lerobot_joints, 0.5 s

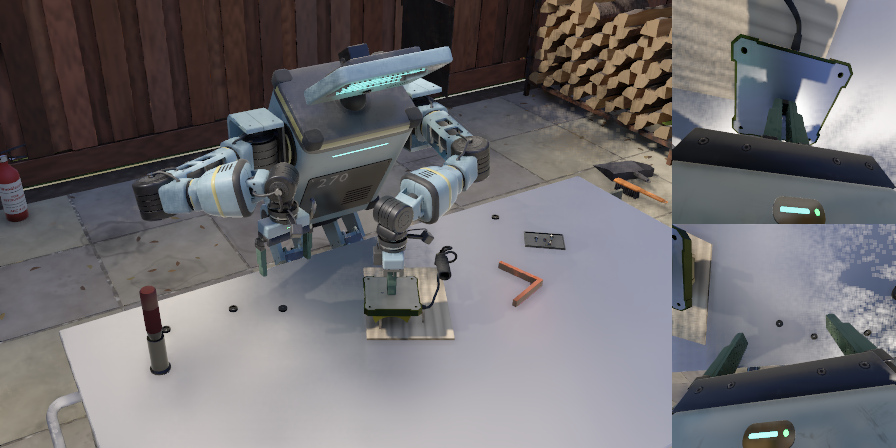R joints 122 72 -77 126 100 -102 48, 397 -330 202, -1 0 -100, 14 -99 0, 110. L joints 123 -6 -96 71 -85 86 138, 500 -100 111, 0 2 -100, 88 -48 -1, 7. Torso joints 360. Base. Camera 1717 -903 1170, -75 40 -52, 47 88 0
{"right_j1.pos": 122.5, "right_j2.pos": 71.8, "right_j3.pos": -76.8, "right_j4.pos": 126.1, "right_j5.pos": 99.7, "right_j6.pos": -102.0, "right_j7.pos": 47.5, "right_grip.pos": 100, "left_j1.pos": 123.4, "left_j2.pos": -6.0, "left_j3.pos": -96.2, "left_j4.pos": 71.1, "left_j5.pos": -85.3, "left_j6.pos": 85.8, "left_j7.pos": 137.8, "left_grip.pos": 7, "t1.pos": 359.7, "forward.pos": 0.0, "left.pos": 0.0, "turn_left.pos": 0.0}

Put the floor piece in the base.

{"right_j1.pos": 122.5, "right_j2.pos": 71.8, "right_j3.pos": -76.8, "right_j4.pos": 126.1, "right_j5.pos": 99.7, "right_j6.pos": -102.0, "right_j7.pos": 47.5, "right_grip.pos": 100, "left_j1.pos": 123.3, "left_j2.pos": -5.7, "left_j3.pos": -96.3, "left_j4.pos": 71.5, "left_j5.pos": -85.4, "left_j6.pos": 85.7, "left_j7.pos": 138.0, "left_grip.pos": 29, "t1.pos": 359.7, "forward.pos": 0.1, "left.pos": 0.1, "turn_left.pos": 0.0}
